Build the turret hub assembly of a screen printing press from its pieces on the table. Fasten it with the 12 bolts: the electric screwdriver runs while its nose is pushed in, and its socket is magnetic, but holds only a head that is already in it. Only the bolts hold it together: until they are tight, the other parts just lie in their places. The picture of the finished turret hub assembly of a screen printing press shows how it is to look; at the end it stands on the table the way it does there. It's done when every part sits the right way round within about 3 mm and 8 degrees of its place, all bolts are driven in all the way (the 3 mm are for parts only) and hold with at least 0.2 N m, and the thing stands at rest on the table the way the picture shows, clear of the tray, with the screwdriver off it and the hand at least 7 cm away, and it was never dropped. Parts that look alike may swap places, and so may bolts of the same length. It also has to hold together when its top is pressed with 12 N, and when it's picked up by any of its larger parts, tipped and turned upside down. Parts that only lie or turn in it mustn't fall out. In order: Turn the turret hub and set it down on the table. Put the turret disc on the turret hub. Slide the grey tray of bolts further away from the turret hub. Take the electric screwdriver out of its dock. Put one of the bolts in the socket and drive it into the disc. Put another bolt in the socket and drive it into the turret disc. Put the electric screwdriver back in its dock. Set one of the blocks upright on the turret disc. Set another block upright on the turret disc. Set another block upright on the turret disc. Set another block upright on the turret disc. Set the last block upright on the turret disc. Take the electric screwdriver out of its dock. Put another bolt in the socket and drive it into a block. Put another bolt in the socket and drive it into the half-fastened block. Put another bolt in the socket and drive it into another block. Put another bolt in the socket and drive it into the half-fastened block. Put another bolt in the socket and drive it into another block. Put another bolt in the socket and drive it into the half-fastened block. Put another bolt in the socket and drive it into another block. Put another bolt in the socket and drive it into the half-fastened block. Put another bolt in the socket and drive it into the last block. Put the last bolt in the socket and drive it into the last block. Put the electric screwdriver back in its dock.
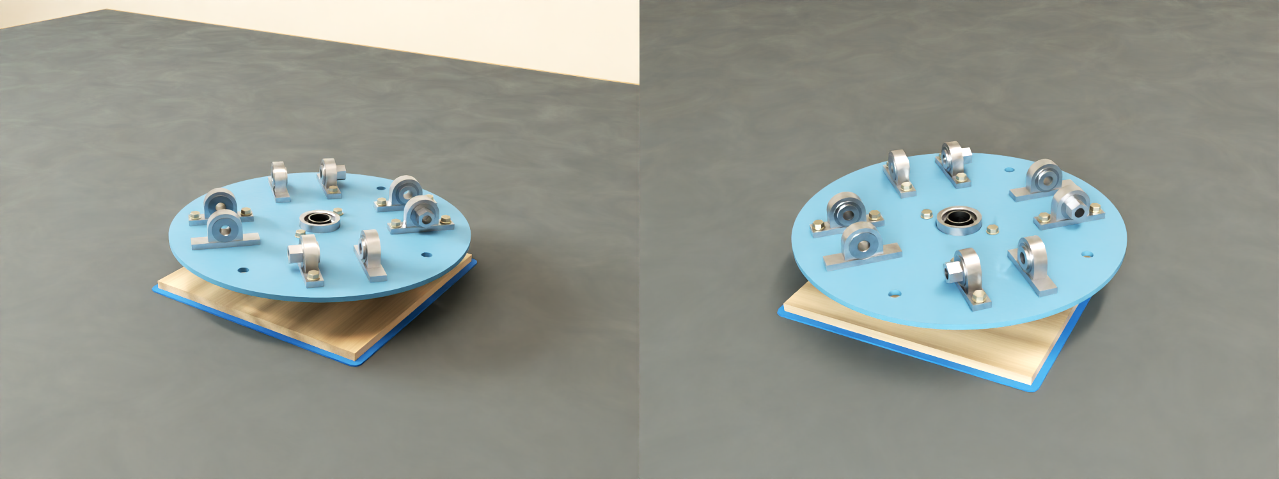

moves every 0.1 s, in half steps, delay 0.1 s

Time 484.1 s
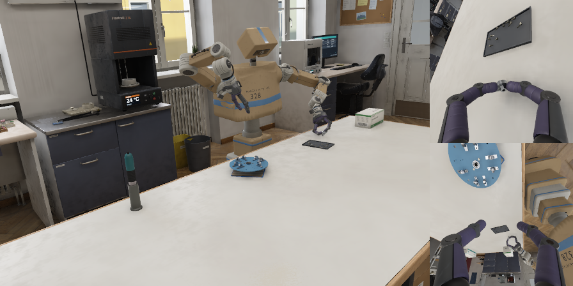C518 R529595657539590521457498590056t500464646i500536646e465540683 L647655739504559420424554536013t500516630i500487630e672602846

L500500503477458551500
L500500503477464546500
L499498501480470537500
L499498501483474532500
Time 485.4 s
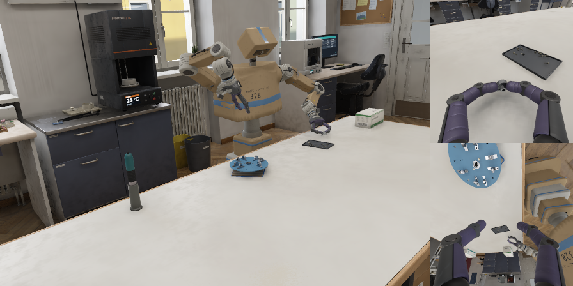C518 R529595657539590521457498590056t500464646i500536646e465540683 L648655739515542410402499482013t500516630i500487630e664613851

Lt500492495i500512494
L499502501t500493495i500510495
L499506501t500494496i500508496
L499508501t500495496i500507496
L500510503i500506497
L500510503t500495497
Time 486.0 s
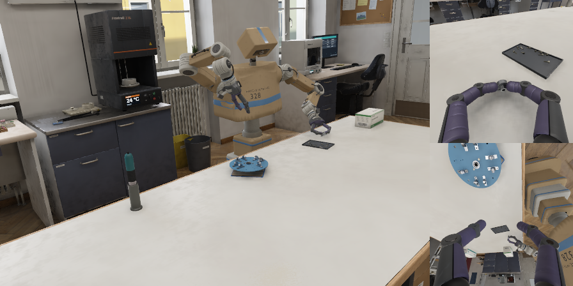C518 R529595657539590521457498590056t500464646i500536646e465540683 L648656739515542410402499483013t500516630i500487630e664614851

L499508501i500505498
L499508501t500496497
L500506503
hold
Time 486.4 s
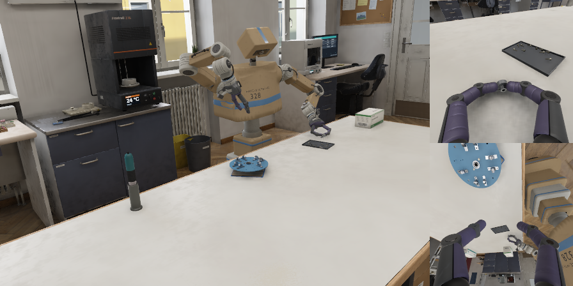C518 R529595657539590521457498590056t500464646i500536646e465540683 L648659739515542410402499482013t500516630i500487630e663615851

hold
Li500505498
hold
hold
